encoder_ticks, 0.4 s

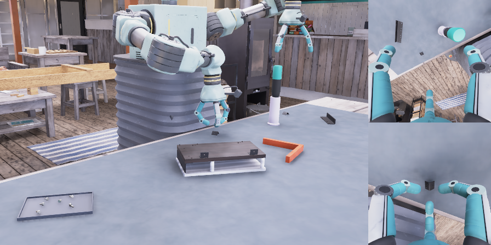R joints 79 21 -101 131 -145 103 -5, 330 -42 35, 8 4 -100, -7 -100 -4, 39, tips 0 -28 133, 24 13 133, -24 13 133. L joints 129 65 -107 120 -108 121 -78, 373 331 295, 0 0 -100, 0 -100 0, 142, tips 0 82 147, 71 -41 147, -71 -41 147. Torso joints 309. Base. Camera 1189 -981 389, -71 65 -26, 67 74 1
2948,2285,895,3542,396,3219,1986,39,0,-28,133,24,13,133,-24,13,133,3521,2784,825,3408,815,3426,1165,142,0,82,147,71,-41,147,-71,-41,147,309,0,0,2048

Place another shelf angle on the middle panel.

2917,2282,870,3514,363,3195,1984,38,0,-27,133,24,13,133,-24,13,133,3522,2784,825,3409,814,3426,1166,142,0,82,147,71,-41,147,-71,-41,147,309,0,0,2048
